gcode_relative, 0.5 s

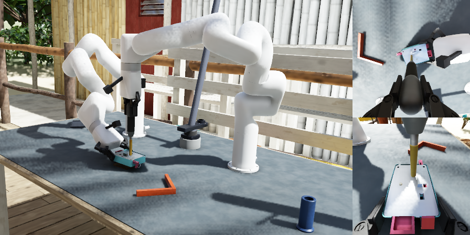R 393 -45 42, -3 87 -50, 100 3 0, 85. L 395 16 237, 0 1 -100, -26 -97 -1, 35. Camera 1287 1016 518, -74 -64 -22, -66 75 4

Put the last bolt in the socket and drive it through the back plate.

T1 G91 G1 X0.0 Y0.0 Z0.0 A0.0 B0.0 C0.0 S74.0
T2 G91 G1 X0.0 Y0.0 Z0.0 A0.0 B0.0 C0.0 S0.3
